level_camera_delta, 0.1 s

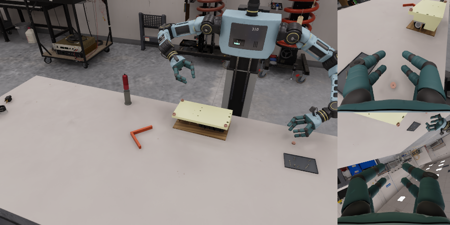R 100 610 1144, 52 42 -75, 83 -45 32, 35, tips 18 -26 131, 19 25 131, -19 25 131, -19 -25 131. L 637 829 986, -87 47 -15, -17 0 99, 33, tips 18 25 131, 19 -25 131, -19 -25 131, -19 25 131. Base. Camera 929, 0 59 81, 100 0 0

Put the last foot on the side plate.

R500500500500500500499t500501500i500499500m500500500r500500500 L525534506500500500499i500500500m500500500r500500500 B500500500
